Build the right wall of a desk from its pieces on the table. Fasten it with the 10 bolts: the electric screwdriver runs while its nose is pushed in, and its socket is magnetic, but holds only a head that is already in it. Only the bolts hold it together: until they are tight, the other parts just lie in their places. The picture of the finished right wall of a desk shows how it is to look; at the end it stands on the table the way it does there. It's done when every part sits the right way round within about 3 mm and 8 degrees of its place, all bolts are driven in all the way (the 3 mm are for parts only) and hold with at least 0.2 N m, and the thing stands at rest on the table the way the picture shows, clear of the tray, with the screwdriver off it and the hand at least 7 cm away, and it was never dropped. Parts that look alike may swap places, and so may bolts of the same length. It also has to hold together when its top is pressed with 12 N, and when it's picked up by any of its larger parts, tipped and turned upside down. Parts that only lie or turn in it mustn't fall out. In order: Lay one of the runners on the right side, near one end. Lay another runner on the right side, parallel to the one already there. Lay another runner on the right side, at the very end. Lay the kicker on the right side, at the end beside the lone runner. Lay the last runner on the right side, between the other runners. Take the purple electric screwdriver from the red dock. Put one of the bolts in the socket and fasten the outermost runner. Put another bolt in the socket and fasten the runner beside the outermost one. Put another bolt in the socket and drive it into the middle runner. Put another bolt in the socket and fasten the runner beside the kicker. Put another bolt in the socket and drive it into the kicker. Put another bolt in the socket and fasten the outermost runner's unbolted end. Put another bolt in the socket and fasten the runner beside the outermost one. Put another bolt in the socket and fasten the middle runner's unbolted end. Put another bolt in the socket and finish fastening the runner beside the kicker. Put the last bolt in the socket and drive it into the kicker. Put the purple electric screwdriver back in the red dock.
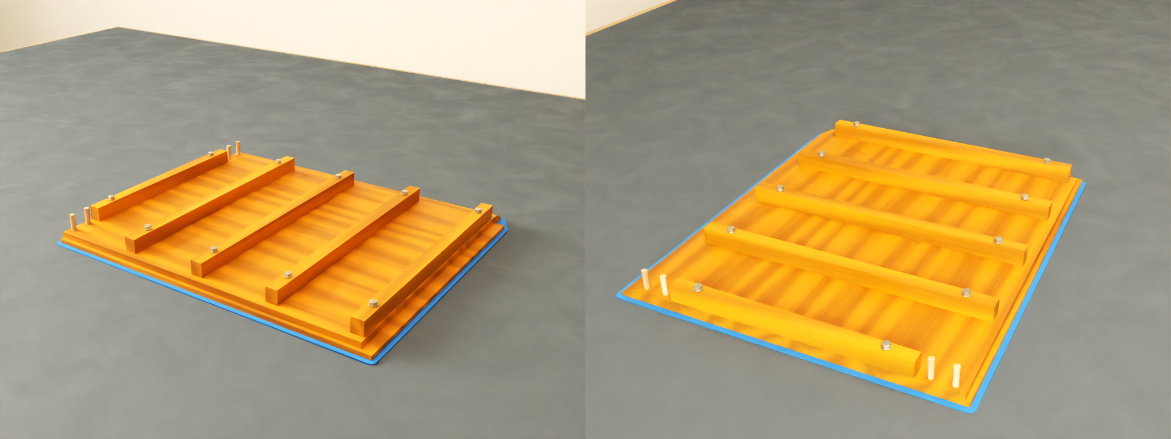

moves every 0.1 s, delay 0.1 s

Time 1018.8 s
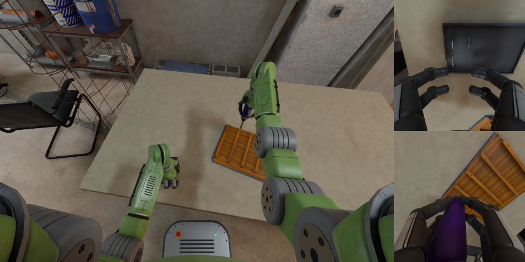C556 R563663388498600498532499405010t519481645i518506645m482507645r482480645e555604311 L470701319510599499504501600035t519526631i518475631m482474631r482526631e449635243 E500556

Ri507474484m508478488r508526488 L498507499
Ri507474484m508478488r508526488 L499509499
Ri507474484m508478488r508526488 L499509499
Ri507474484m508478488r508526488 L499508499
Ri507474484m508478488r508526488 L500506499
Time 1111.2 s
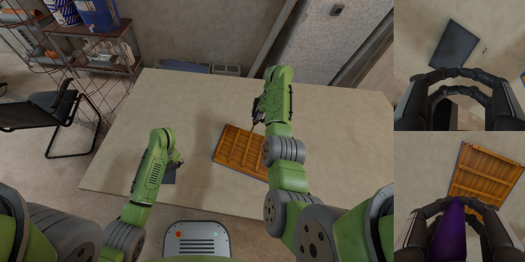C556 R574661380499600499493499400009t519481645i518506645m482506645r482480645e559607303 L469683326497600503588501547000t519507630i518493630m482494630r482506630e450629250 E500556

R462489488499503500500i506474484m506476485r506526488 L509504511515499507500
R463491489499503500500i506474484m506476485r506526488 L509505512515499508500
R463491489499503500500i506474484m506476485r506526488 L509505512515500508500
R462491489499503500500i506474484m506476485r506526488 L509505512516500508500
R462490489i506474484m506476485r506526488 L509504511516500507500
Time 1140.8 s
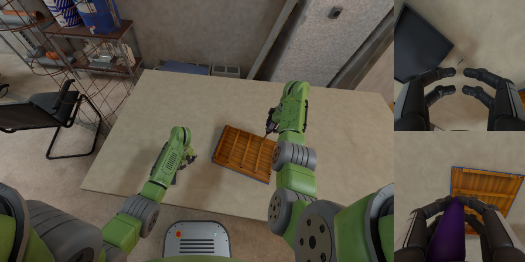C556 R596673374498600499473499404009t519481645i518506645m482506645r482480645e569611301 L484703339501600498579501562011t519514630i518486630m482486630r482513630e457634268 E500556

Ri508475485m508478487r508528486
R500504498i508475485m508478487r508528486
Ri508475485m508478487r508528486
Ri508475485m508478487r508528486
Ri508475485m508478487r508528486
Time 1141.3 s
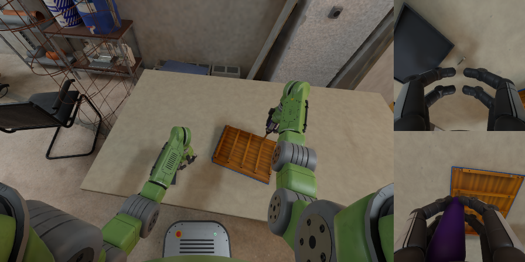C556 R596673374498600499473499404009t519481645i518506645m482506645r482480645e569611301 L484703339501600498579501562011t519514630i518486630m482486630r482513630e457634268 E500556

Ri508475485m508478487r508528486
Ri508475485m508478487r508528486
Ri508475485m508478487r508527486
Ri508475485m508478487r508528486e500516500
Ri508475485m508478487r508528486 Le500500500
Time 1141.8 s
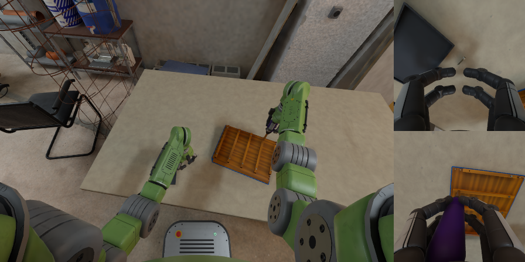C556 R596673374498600499473499404009t519481645i518506645m482506645r482480645e569611301 L484703339501600498579501562011t519514630i518486630m482486630r482513630e457634268 E500556

Ri508475485m508478487r508528486
Rt499516493i500476486m500476486r500526489
hold
hold
hold
hold
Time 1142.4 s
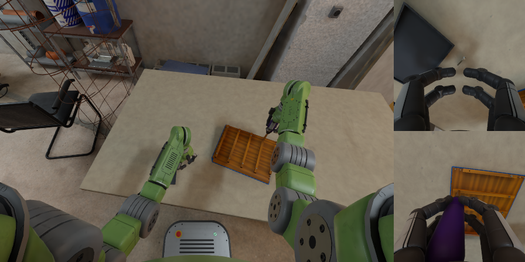C556 R596673374498600499473499404009t520481645i518506645m482506645r482480645e569613301 L484703339501600498579501562011t519514630i518486630m482486630r482513630e457633268 E500556

R499504499
hold
hold
R499504498m500477486
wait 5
Re500508500
Le500500500
hold
hold
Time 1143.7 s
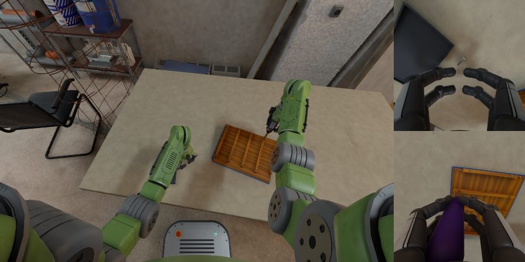C556 R596671374498600499473499404009t520481645i518506645m482506645r482480645e569613301 L484702339501600498579501561011t519514630i518486630m482486630r482513630e457633268 E500556

R499505498
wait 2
Rm501477486
Ri501476486m501477486r501526488
Ri501476486m501477486r501526488
Ri501476486m501477486r501526488
Ri501476486m501477486r501526488
Ri501476486m501477486r501526488
Ri501476486m501477486r501526488
Ri501476486m501477486r501526488
R499500498i501476486m501477486r501526488
R499495499i501476486m501477486r501526488
R499489499i501476486m501477486r501526488
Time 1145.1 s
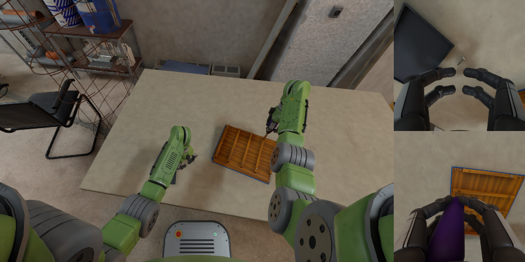C556 R596672374498600499473499404009t520481645i518506645m482506645r482480645e569613301 L484702339501600498579501562011t519514630i518486630m482486630r482513630e457633268 E500556

R498485499i501476486m501477486r501526488
R498484500i501476486m501477486r501526489
Ri501476485m501477486r501526488
Ri501476485m501477486r501526488
Ri501476485m501477486r501526488
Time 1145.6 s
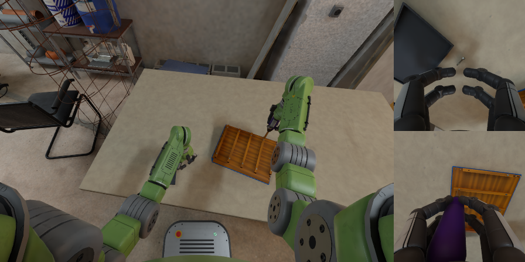C556 R595668374498600499473499404008t520482645i518506645m482506645r482480645e568612300 L483702339500600498579501562011t519514630i518486630m482486630r482513630e456633267 E500556

R500498499i501476485m501477486r501526488
Ri501476485m501477486r501526488
Ri501476485m501477486r501526488
Ri501476485m501477486r501526488
Ri501476485m501477486r501526488
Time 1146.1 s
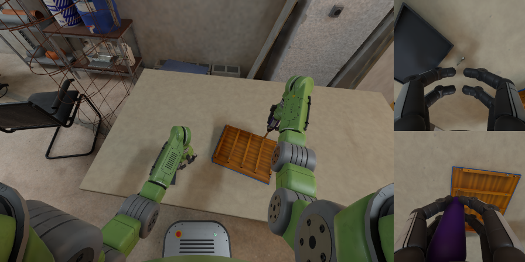C556 R595668374498600499473498404008t520482645i518506645m482506645r482480645e568612300 L483702339500600498579501562011t519514630i518486630m482486630r482513630e456633267 E500556

Ri501476485m501477486r501526488
Ri501476485m501477486r501526488
Ri501476485m501477486r501526488
Ri501476485m501477486r501526488
Ri501476485m501477486r501526488
Ri501476485m501477486r502526488
Ri501476485m501477486r502526488
Ri502476485m502477486r502526488
Ri502475485m502477486r502526488
Rt498515494i502475485m502477486r502526488
Ri502475485m502477486r502526488
Ri502475485m502477486r502526488
Ri502475485m502477486r502526488
Ri502475485m502477486r502526488
Ri502475485m502477486r502526488
Ri502475485m502477486r502526488
Ri502475485m502477486r502526488
Ri502475485m502477486r502526488
Ri502475485m502477486r502526488
Ri502475485m502477486r502526488
Ri502475485m502477486r502526488
Ri502475485m502477486r502526488
Ri502475485m502477486r502526488
Ri502475485m502477486r502526488
Ri502475485m502477486r502526488
Ri502475485m502477486r502526488
Ri502475485m502477486r502526488
Ri502475485m502477486r502526488
Ri502475485m502477486r502526488
Ri502475485m502477486r502526488
Ri502475485m502477486r502526488
Ri502475485m502477486r502526488
Ri502475485m502477486r502526488
Ri502475485m502477486r502526488
Ri502475485m502477486r502526488
Ri502475485m502477486r503526488
Ri502475485m502477486r503526488
Ri502475485m502477486r503526488
Ri502475485m503477486r503526488
Ri503475485m503477486r503526488
Ri503475485m503477486r503526488
Ri503475485m503477486r503526488
Ri503475485m503477486r503526488
Ri503475485m503477486r503526488
Ri503475485m503477486r503526488
Ri503475485m503477486r503526488
Ri503475485m503477486r503526488
Ri503475485m503477486r503526488
Ri503475485m503477486r503526488
Ri503475485m503477486r503526488
Ri503475485m503477486r503526488
Ri503475485m503477486r503526488
Ri503475485m503477486r503526488
Ri503475485m503477486r503526488
Ri503475484m503477486r503526488
Ri503475484m503477486r503526488
Ri503475484m503477486r503526488
Ri503475484m503477486r503526488
Ri503475484m503477486r503526488
Ri503475484m503477486r503526488
Ri503475484m503477486r503526488
Ri503475484m503477486r503526488
Ri503475484m503477486r503526488
Rt497515494i503475484m503477486r503526488
Ri503475484m503477486r503526488
Ri503475484m503477486r503526488
Ri503475484m503477486r504526488
Ri503475484m503477486r504526488
Ri503475484m503477486r504526488
Ri503475484m503477486r504526488
Ri503475484m503477486r504526488
Ri503475484m503477486r504526488
Ri503475484m503477486r504526488
Ri503475484m503477486r504526488
Ri503475484m504477486r504526488
Ri503475484m504477486r504526488
Ri503475484m504477486r504526488
Ri503475484m504477486r504526488
Ri503475484m504477486r504526488
Ri503475484m504477486r504526488
Ri503475484m504477486r504526488
Ri504475484m504477486r504526488
Ri504475484m504477486r504526488
Ri504475484m504477486r504526488
Ri504475484m504477486r504526488
Ri504475484m504477486r504526488
Ri504475484m504477486r504526488
Ri504475484m504477486r504526488
Ri504475484m504477486r504526488
Ri504475484m504477486r504526488
Ri504475484m504477486r504526488
Ri504475484m504477486r504526488
Ri504475484m504477486r504527488
Ri504475484m504477486r504527488
Ri504475484m504477486r504527488 L499500499500499500500
Ri504474484m504477486r504526488 L499501500500497500500
Ri504474484m504477486r504526488 L498503501500496500500
Ri504474484m504477486r504527488 L498504502500495500500
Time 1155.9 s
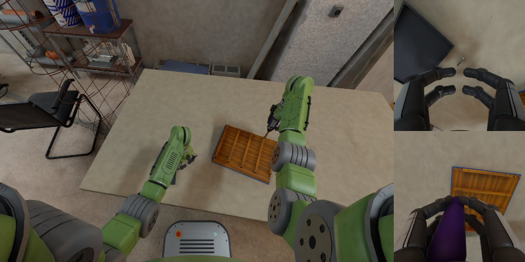C556 R595668374498600499473499404009t519481645i518506645m482506645r482480645e568612300 L483703339500600498577501564011t519514630i518486630m482486630r482513630e456633267 E500556

Ri504474484m504477486r504527488 L498505501500495500500
Ri504474484m504477486r504527488 L498507501501495500500
Ri504474484m504477486r504527488 L498509500
Ri504474484m504477486r504527488 L499509499500498499500
Ri504474484m504477486r504527488 L499508499
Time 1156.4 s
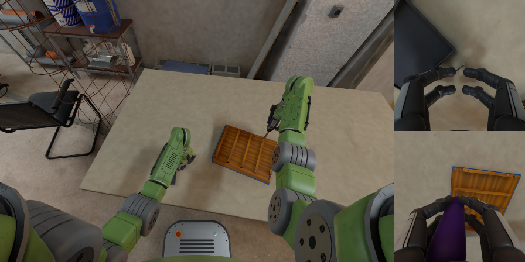C556 R595668374498600499473499404009t519481645i518506645m482506645r482480645e568612300 L483707340500600498572501569011t519514630i518486630m482486630r482513630e457634268 E500556

Ri504474484m504477486r504527488 L499506499500500500500
Ri504474484m504477486r504527488 L499504499
Ri504474484m504477486r504527488 L499503499
Ri504474484m504477486r504527488
Ri504474484m504477486r504527488
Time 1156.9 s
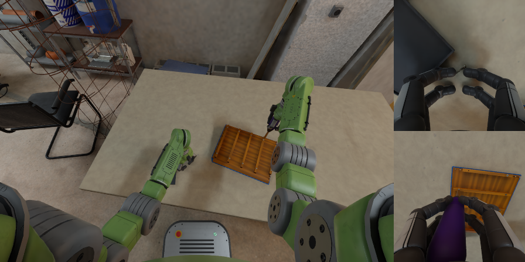C556 R595668374498600499473499404009t519481645i518506645m482506645r482480645e568612300 L483709341500600498572501569011t519513630i518487630m482486630r482513630e457634269 E500556

Ri504474484m504477486r504527488 L498501499t500496501i500504501m500505500r500495500
Ri504474484m504477486r504527488
Ri504474484m504477486r504527488 Lt500496501i500504501m500505500r500495500
Ri504474484m504477486r504527488 Lt500497500i500505500m500505500r500495500
Ri504474484m504477486r504527488 Lt500497500m500505500r500495500
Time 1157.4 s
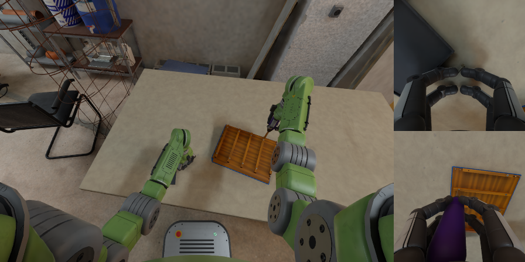C556 R595668374498600499473499404009t519481645i518506645m482506645r482480645e568612300 L483709341500600499572501569003t519509630i518490630m482491630r482509631e457634269 E500556

Ri504474484m504477486r504527488 Lt500497500i500505500m500505500
Ri504474484m504477486r504527488 Lt500497501
Ri504474484m504477486r504527488 Lt500501500i500502499m500503498r500497498
Ri504474484m504477486r504527488 Lt500499498i500505497m500505496r500494496
Ri504474484m504477486r504527488 L499502498
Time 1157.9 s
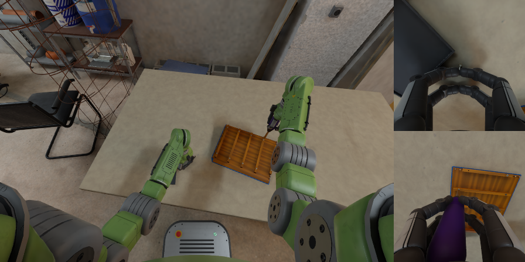C556 R595668374498600499473499404009t519481645i518506645m482506645r482480645e568612301 L483709341500600499572501569000t519507630i518493630m482494631r482506631e457634269 E500556

Ri504474484m504477486r504527488 Lt500497499m500506497r500493497
Ri504474484m504477486r504527488
Ri504474484m504477486r504527488 Lr500494497
Ri504474483m504477486r504527487
Ri504474483m504477486r504527487
Ri504474483m504477486r504527487
Ri504474484m504477486r504527488
Ri504474483m504477486r504527487
Ri504474483m504477486r504527487
Ri504474483m504477486r504527487
Ri504474483m504477486r504527487
Ri504474483m504477486r504527487
Ri504474483m504477486r504527487
Ri504474483m504477486r504527487
Ri504474483m504477486r504527487
Ri504474483m504477486r504527487
Ri504474483m504477486r504527487
Ri504474483m504477486r504527487
Ri504474483m504477486r504527487
Ri504474483m504477486r504527487
Ri504474483m504477486r504527487
Ri504474483m504477486r504527487
Ri504474483m504477486r504527487
Ri504474483m504477486r505527487
Ri504474483m504477486r505527487
Ri504474483m504477486r505527487
Ri504474483m504477486r505527487
Ri504474483m504477486r505527487
R499494499i504474483m504477486r505527487 L499500498
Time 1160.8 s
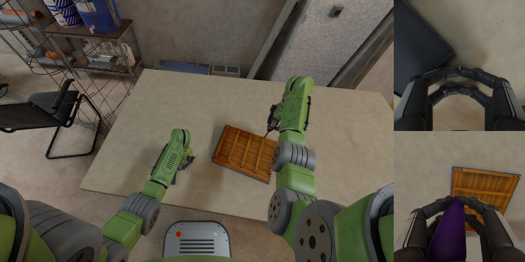C556 R595668374498600499473499404009t519481645i518506645m482506645r482480645e568612300 L483709341500600499572501569000t519507630i518493630m482494631r482505631e457634269 E500556

R499487499i504474483m504477486r505527487 L499498498
R499485499i504474483m504477486r505527487 L499493498500501500500t500498499i500505497
Ri504474483m504477486r505527487 L499487498500503500500
R499496498i504474483m505477486r505527487 L499482498500506499500
Ri504474483m505477486r505527487 L499479497500511499500
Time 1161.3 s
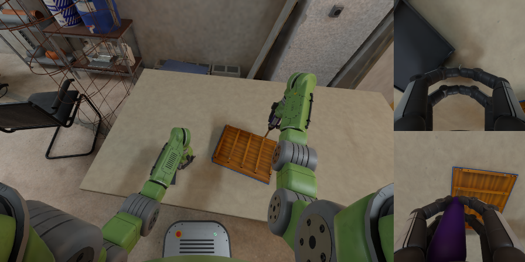C556 R595664374498600499473499404009t519481645i518506645m482506645r482480645e569610300 L483706340500600498574501567000t519507630i518494630m482494631r482505631e457634268 E500556

R492496498i504474483m505477486r505527487 L498477498500514500500
R478495495i504474483m505477486r505527487 L497476498501515501500e500497500
R466493493i504474483m505477486r505527487 L497476499502513502500
R461492490499501499500i504474483m505477486r505527487 L498477499505509503500
R459490491i504474483m505477486r505527487 L500480499508504504500
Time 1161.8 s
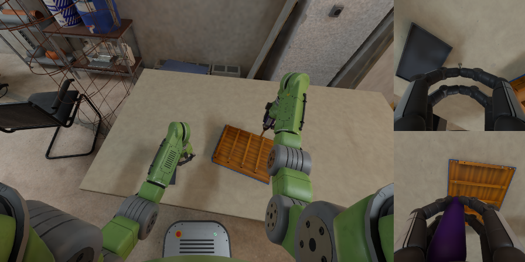C556 R586662372498600499473499404009t519481645i518506645m482506645r482480645e565612298 L482693340499600501588500548000t519507630i518494630m482494631r482505631e456632266 E500556

R459491492i504474483m505477486r505527487 L501485499511501506500
R458492493i504474483m505477486r505527487 L501489501513500507500
R458494493499500500500i504474483m505477486r505527487 L501494503514500508500
R458494494499501500500i504474483m505477486r505527487 L502499503515500508500
R459493494i504474483m505477486r505527487 L502502504516500508500
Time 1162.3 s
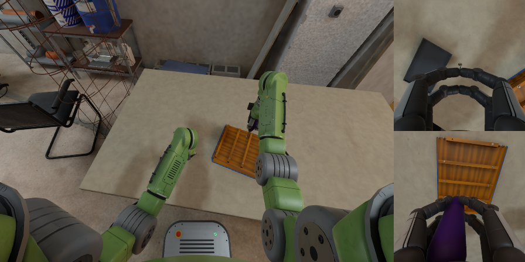C556 R565659369499600498472498404009t519481645i518506645m482506645r482480645e555614294 L483687342487597523589501546000t519507630i518494630m482494631r482505631e455632259 E500556

R460492492i504474483m505477486r505527487 L501503503515500508500
R459492492499500500500i504474483m505477486r505527487 L501503504515500508500
R459493492i504474483m505477486r505527487 L502504504516500508500
R461492493499501500500i505474483m505477486r505527487 L502504504516500508500
R461492493i505474483m505477486r505527487 L501504503516500508500
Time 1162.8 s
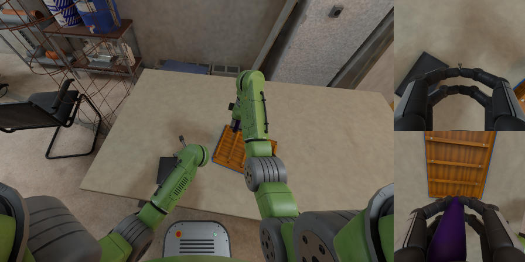C556 R544656365500600497471497404009t519481645i518506645m482506645r482480645e547614291 L484689345474584548588501547000t519507630i518494630m482494631r482505631e454636253 E500556

R460490493i505474483m505477486r505527487e485490499 L500504504515500508500
R460490493499500500500i505474483m505477486r505527487 L500504504515501508500e499506496
R460490492i505474483m505477486r505527487e485487499 L500503504516501508500
R459492491i505474483m505477486r505527487 L499504503516500508500
R459490492500501500500i505474483m505477486r505527487e484488500 L499502504516500508500
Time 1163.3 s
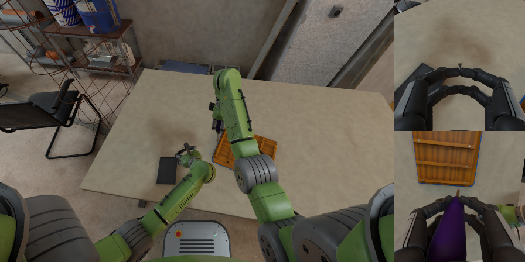C556 R523653362500600495470496405009t519481645i518506645m482506645r482480645e539611290 L484691348464563569589501546000t519507630i518494630m482494631r482505631e453639250 E500556

R459492492i505474483m505477486r505527487 L499504504515500508500
R460491492i505474483m505477486r505527487 L500503504515500508500
R461491492499500500500i505474483m505477486r505527487 L500503504515500508500
R461491492i505474483m505477486r505527487e483488504 L499502503516500508500
R461493492i505474483m505477486r505527487 L499502503515501508500
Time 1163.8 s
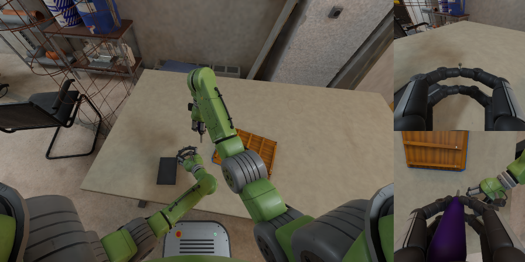C556 R502650359501600494469495405009t519481645i518506645m482506645r482480645e530607291 L483692351456536582588501547000t519507630i518494630m482494631r482505631e455641252 E500556

R462495492500501501500i505474483m505477486r505527487 L499501502514501508500
R465497494i505474483m505477486r505527487e483495504 L499500502513500507500
R470503494i505474483m505477486r505527487 L499500501511500505500
R478508495500500500500i505474483m505477486r505527487 L500500501507500504500
R486509496i505474483m505477486r505527487 L501499500504500502500
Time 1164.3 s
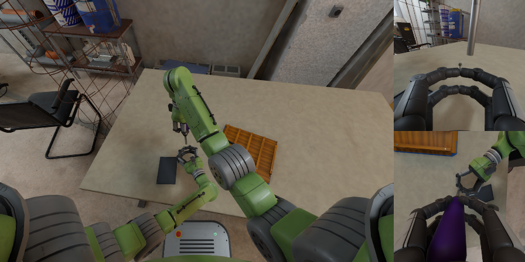C556 R484649356501600493468494405009t519481645i518506645m482506645r482480645e522603293 L483691353454511588589500546000t519507630i518494630m482494631r482505631e460642255 E500556

R493507497i505474483m505477486r505527487
R498503498i505474483m505477486r505527487
Ri505474483m505477486r505527487
Ri505474483m505477486r505527487
Ri505474483m505477486r505527487
Ri505474483m505477486r505527487
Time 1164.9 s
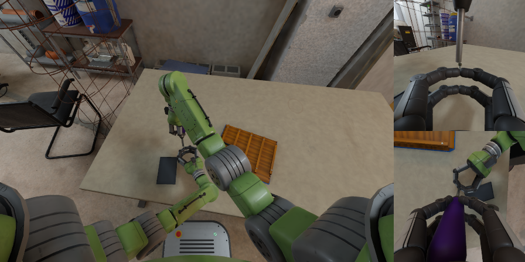C556 R481652355501600494468494405009t519481645i518506645m482506645r482480645e520605293 L483691353454509588589500546000t519507630i518494630m482494631r482505631e462642256 E500556

Ri505474483m505477486r505527487
Ri505474483m505477486r505527487
Ri505474483m505477486r505527487
Ri505474483m505477486r505527487
Ri505474483m505477486r505527487
Ri505474483m505477486r505527487
Ri505474483m505477486r505527487
Ri505474483m505477486r505527487
Ri505474483m505477486r505527487
Ri505474483m505477486r505527487
Ri505474483m505477486r505527487
Ri505474483m505477486r505527487
Ri505474483m505477486r505527487
Ri505474483m505477486r505527487
Ri505474483m505477486r505527487
Ri505474483m505477486r505527487
Ri505474483m505477486r505527487
Ri505474483m505477486r505527487
Ri505474483m505477486r505527487
Ri505474483m505477486r505527487
Ri505474483m505477486r505527487
Ri505474483m505477486r505527487
Ri505474483m505477486r505527487 L500500500500496500500
Ri505474483m505477486r505527487 L499500500500492500500
Ri505474483m505477486r505527487 L500499501500489500500
Ri505474483m505477486r505527487 L499499500500489501500
Ri505474483m505477486r505527487 L500499501500493500500
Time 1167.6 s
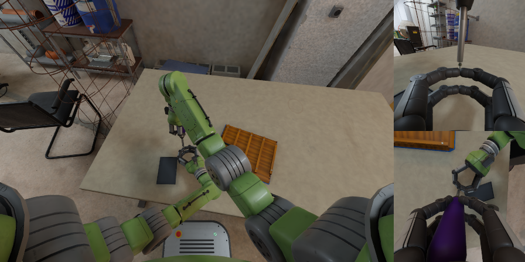C556 R481652355501600494468494405009t519481645i518506645m482506645r482480645e520605293 L482691353446509583584500555000t519507630i518494630m482494631r482505631e467641260 E500556

Ri505474483m505477486r505527487 L499499499500497500500
Ri505474483m505477486r505527487
Ri505474483m505477486r505527487 L499497498
Ri505474483m505477486r505527487
Ri505474483m505477486r505527487 L500498499
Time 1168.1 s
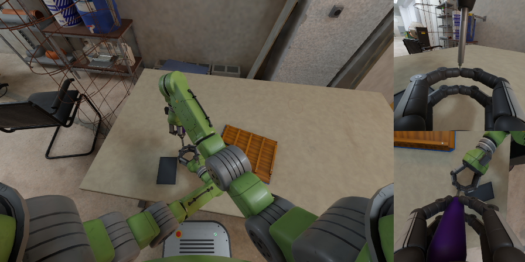C556 R481652355501600494468494405009t519481645i518506645m482506645r482480645e520605293 L482690353440509580580501560000t519507630i518494630m482494631r482505631e470640263 E500556

Ri505474483m505477486r505527487
Ri505474483m505477486r505527487 L501498500
Ri505474483m505477486r506527487
Ri505474483m505477486r506527487 L500499499
Ri505474483m505477486r506527487
Ri505474483m505477486r506527487
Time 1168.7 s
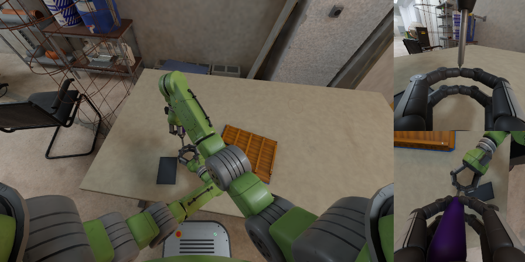C556 R481652355501600494468494405009t519481645i518506645m482506645r482480645e520605293 L482690353440509580580501560000t519507630i518494630m482494631r482505631e470640263 E500556

Ri505474483m505477486r506527487
Ri505474483m505477486r506527487
Ri505474483m505477486r506527487
Ri505474483m505477486r506527487
Ri505474483m506477486r506527487
Ri505474483m506477486r506527487
Ri505474483m506477486r506527487
Ri505474483m506477486r506527487
Ri505474483m506477486r506527487
Ri505474483m506477486r506527487
Ri505474483m506477486r506527487
Ri505474484m506477487r506527487
Ri505474484m506477487r506527487
Ri505474484m506477487r506527487
Ri505474484m506477487r506527487
Ri505474484m506477487r506527487
Ri505474484m506477487r506527487
Ri505474484m506477487r506527487
Ri505474484m506477487r506527487
Ri505474484m506477487r506527487
Ri505474484m506477487r506527487
Ri505474483m506477486r506527486
Ri505474483m506477486r506527486
Ri505474484m506478487r506527487
Ri505474483m506478486r506527487
Ri506474483m506477486r506527487
Ri506474484m506477487r506527487 L500500500
Ri506474484m506478487r506527487
Ri506474484m506478487r506527487 L499499500
Ri506474483m506477486r506527486 L499498500
Ri506474483m506477486r506527486 L499497499
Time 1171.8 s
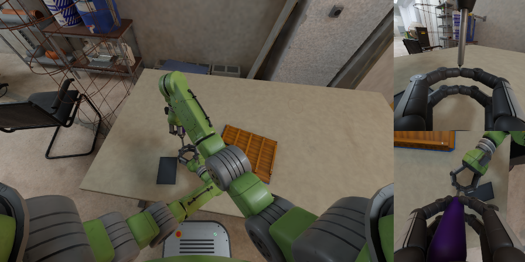C556 R481652355501600494468494405008t519481645i518506645m482506645r482480645e520605293 L482690354440509580580501560000t519507630i518494630m482494631r482505631e470640263 E500556

Ri506474484m506477487r506527487
Ri506474484m506478487r506527487
Ri506474484m506478487r506527487
Ri506474483m506477486r506527486
Ri506474483m506477486r506527486
Ri506474484m506477487r506527487
Ri506474484m506478487r506527487
Ri506474484m506478487r506527487
Ri506474483m506477486r506527486
Ri506474483m506477486r506527486
Ri506474484m506477487r506527487
Ri506474484m506478487r506527487
Ri506474483m506478486r506527486
Ri506474483m506477486r506527486
Ri506474483m506477486r506527486
Ri506474484m506478487r506527487
Ri506474484m506478487r506527487
Ri506474484m506478487r506527487
Ri506474483m506477486r506527486
Ri506474483m506477486r506527486
Ri506474484m506478487r506527487
Ri506474484m506478487r506527487
Ri506474484m506478487r506527487
Ri506474483m506477486r506527486
Ri506474483m506477486r506527486
Ri506474483m506478486r506527486
Ri506474484m506478487r506527487
Ri506474484m506478487r506527487
Ri506474484m506478487r506527487
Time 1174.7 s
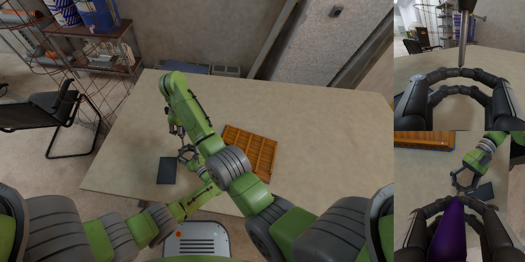C556 R481652355501600494468494405008t519481645i518506645m482506645r482480645e520605293 L482690354440509580580501560000t519507630i518494630m482494631r482505631e469640262 E500556

Ri506474483m506477486r506527486
Ri506474483m506477486r506527486 L501500500
Ri506474483m506478486r506527486 L502500500
Ri506474484m506478487r506527487 L503499499
Ri506474484m506478487r506527487
Ri506474483m506478486r506527486 L501498499
Ri506474483m506477486r506527486
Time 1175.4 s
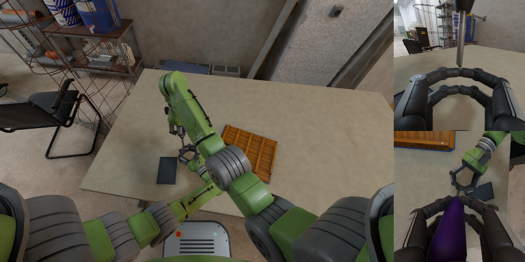C556 R481652355501600494468494405008t519481645i518506645m482506645r482480645e520605293 L482690354440509580580501560000t519507630i518494630m482494631r482505631e470640263 E500556

Ri506474483m506478486r506527486 L500498499
Ri506474484m506478487r506527487 L500498499
Ri506474484m506478487r506527487
Ri506474483m506478486r506527486
Ri506474483m506478486r506527486
Ri506474483m506478486r506527486
Ri506474484m506478487r506527487
Ri506474484m506478487r506527487
Ri506474483m506478486r506527486
Ri506474483m506478486r506527486
Ri506474483m506478486r506527486
Ri506474484m506478487r506527487
Ri506474484m506478487r506527487
Ri506474483m506478486r506527486
Ri506474483m506478486r507527486
Ri506474483m506478486r507527486
Ri506474484m506478487r507527487
Ri506474484m506478487r507527487
Ri506474483m506478486r507527486
Ri506474483m506478486r507527486
Ri506474483m506478486r507527486
Ri506474484m506478487r507527487
Ri506474484m506478487r507527487
Ri506474483m507478486r507527486
Ri506474483m507478486r507527486
Ri506474483m507478486r507527486
Ri506474484m507478487r507527487
Ri506474483m507478487r507527487
Ri506474483m507478486r507527486
Ri506474483m507478486r507527486
Ri506474483m507478486r507527486
Ri506474483m507478487r507527487
Ri506474483m507478487r507527487
Ri506474483m507478487r507527487
Ri506474483m507478486r507527486
Ri506474483m507478486r507527486
Ri506474483m507478487r507527487
Ri506474483m507478487r507527487
Ri506474483m507478487r507527487
Ri506474483m507478486r507527486
Ri506474483m507478486r507527486
Ri506474483m507478487r507527487
Ri506474483m507478487r507527487
Ri506474483m507478487r507527487
Ri506474483m507478487r507527487
Ri506474483m507478487r507527487
Ri506474483m507478487r507527487
Ri506474483m507478487r507527487
Ri506474483m507478487r507527487
Ri506474483m507478487r507527487
Ri506474483m507478487r507527487
Ri506474483m507478487r507527487
Ri506474483m507478487r507527487
Ri506474483m507478487r507527487
Ri506474483m507478487r507527487
Ri506474483m507478487r507527487
R501497499i506474483m507478487r507527487 L500500499
R501495500i506474483m507478487r507527487 L500502499
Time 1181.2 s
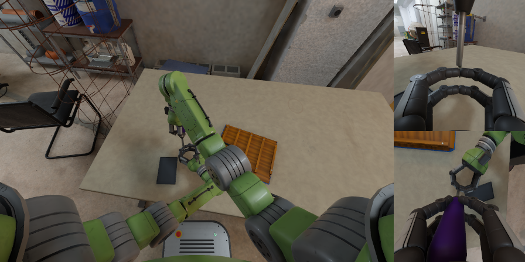C556 R481652355501600494468494405008t519481645i518505645m482506645r482480645e520605293 L482689354440509580580501560000t519507630i518494630m482494631r482505631e470640263 E500556

R501492500i506474483m507478487r507527487 L501503498
R505490500500499500500i506474483m507478487r507527487 L501503498
R519492500501497500500i506474483m507478487r507527487
R533495501501495501500i506474483m507478487r507527487 L500501499499500499500
R543496501501493501500i506474483m507478487r507527487 L498499499495501497500
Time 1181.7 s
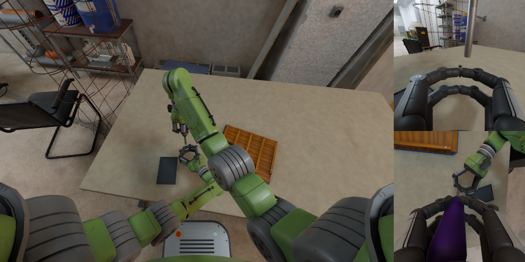C556 R487649356501600494471495404008t519481645i518505645m482506645r482480645e522604292 L483691354440509580580501560000t519507630i518494630m482494631r482505631e471640263 E500556

R548495501501493501500i506474483m507478487r507527487 L496498500492501495500
R549496501501493500500i506474483m507478487r507527487 L494497501490502495500
R548497502501492500500i506474483m507478487r507527487 L493497501490502494500
R549499502501492500500i506474483m507478487r507527487 L493497501490502494500
R550499502501492500500i506474483m507478487r507527487 L493497501491502494500
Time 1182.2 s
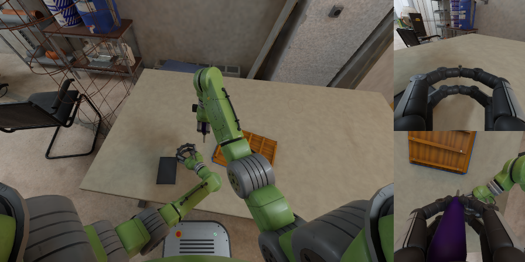C556 R511648357499600496484496401008t519481645i518505645m482506645r482480645e533605287 L480691355444526578582503558000t519507630i518494630m482494631r482505631e463641259 E500556

R551498502501492500500i506474483m507478487r507527487 L494497502491502495500
R550497503501493500500i506474483m507478487r507527487 L494497502490502494500
R547497503501493500500i506474483m507478487r507527487 L493497502490502494500
R541497503501494500500i506474483m507478487r507527487 L493497502491502494500
R528498501501496500500i506474483m507478487r507527487 L493497502491502494500
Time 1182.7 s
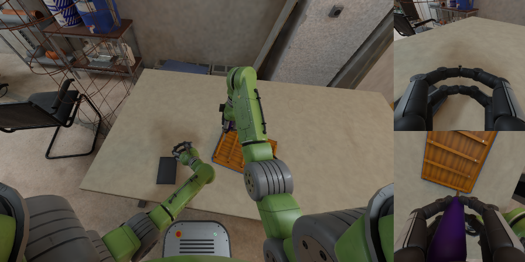C556 R536648359498600498497498400008t519481645i518505645m482506645r482480645e543604284 L476690356450546574584504554000t519507630i518494630m482494631r482505631e457640255 E500556

R515497500500497499500i506474483m507478487r507527487 L493497502490502494500
R506497499500499499500i506474483m507478487r507527487 L494497501490502494500
Ri506474483m507478487r507527487 L494497502491502494500
Ri506474483m507478487r507527487 L494497502491502494500
Ri506474483m507478487r507527487 L495497502491502494500
